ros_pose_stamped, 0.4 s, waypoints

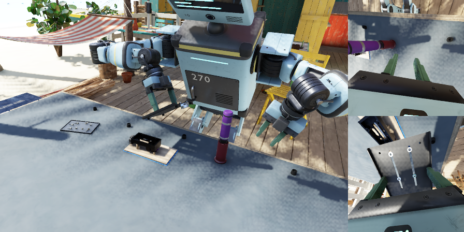R 407 -73 175, 26 54 -80, -96 17 -20, 106. L 401 306 160, -16 -35 -92, 7 93 -36, 42. Base. Camera 1109 324 566, -78 -40 -47, -47 88 4
right_pose: {position: {x: 0.4067, y: -0.0733, z: 0.1748}, orientation: {x: -0.631, y: 0.709, z: 0.121, w: 0.291}}
right_gripper: {position: 0.1061}
left_pose: {position: {x: 0.4008, y: 0.3064, z: 0.1601}, orientation: {x: -0.050, y: -0.980, z: 0.182, w: 0.070}}
left_gripper: {position: 0.0422}
base: {forward: 0.0000, left: 0.0000, turn_left: 0.000}

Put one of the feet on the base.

right_pose: {position: {x: 0.3601, y: -0.1001, z: 0.1530}, orientation: {x: -0.706, y: 0.702, z: 0.033, w: 0.093}}
right_gripper: {position: 0.1098}
left_pose: {position: {x: 0.3567, y: 0.3776, z: 0.1047}, orientation: {x: -0.008, y: -0.997, z: 0.076, w: 0.033}}
left_gripper: {position: 0.0382}
